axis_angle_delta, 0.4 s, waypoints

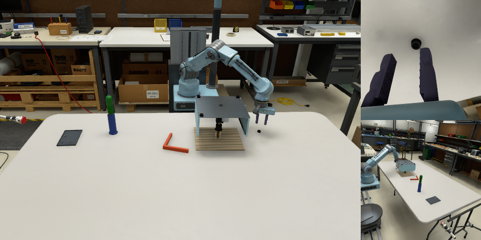R 593 342 75, 12 -4 -99, -34 -94 0, 34. Base. Camera 1881 -140 811, -87 4 -49, 4 100 1

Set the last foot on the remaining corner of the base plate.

position: -0.7 0.4 -2.2; rotation: -0.36 -0.93 0.00 15.3; gripper: 3.2
